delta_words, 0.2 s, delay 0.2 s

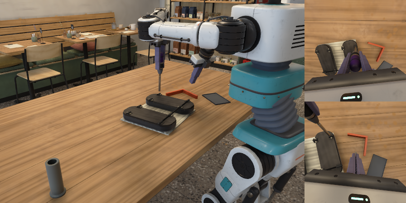R 216 437 1277, -24 90 36, 84 0 55, 2. L 40 360 1280, -1 100 1, 54 0 84, 32. Base. Camera 565, 0 40 92, 100 0 0

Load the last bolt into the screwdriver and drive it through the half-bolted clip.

R left 47 near 27 tipaway 11 ccw 17 tipleft 10 close 2 L right 1 up 1 close 32 B500500500
